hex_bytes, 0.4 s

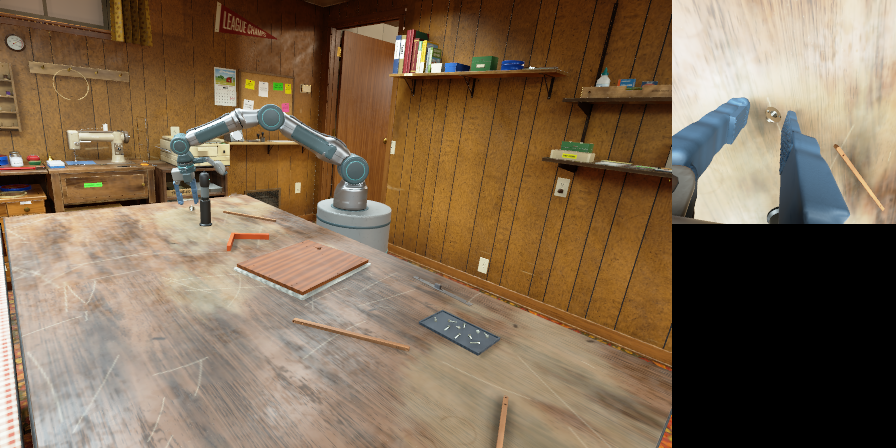R -586 407 1601, 11 98 19, 96 -16 25, 43. Base. Camera 1213, 2 28 96, 100 -7 0

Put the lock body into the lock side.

81481B8087E07C992C909800800800
